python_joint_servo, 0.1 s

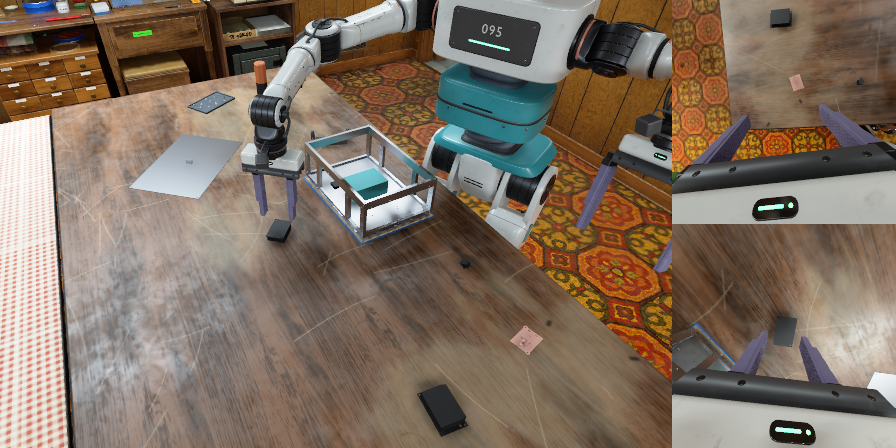R joints 84 21 -95 44 -89 82 -3, 626 -234 833, 0 0 -100, 44 -90 0, 60. L joints 124 83 -111 112 -90 84 8, 446 419 997, 31 -1 -95, -33 -94 -10, 128. Torso joints 342. Base. Camera 1191 421 1522, -58 -49 -65, -64 76 0
right.servo_j([1.472, 0.362, -1.652, 0.766, -1.552, 1.424, -0.048])
right.gripper.move(0.060)
left.servo_j([2.159, 1.455, -1.943, 1.963, -1.577, 1.462, 0.148])
left.gripper.move(0.128)
torso.move(0.342)
base.move(0.000, 0.000, 0.000)

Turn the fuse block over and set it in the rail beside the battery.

right.servo_j([1.469, 0.360, -1.652, 0.762, -1.553, 1.422, -0.049])
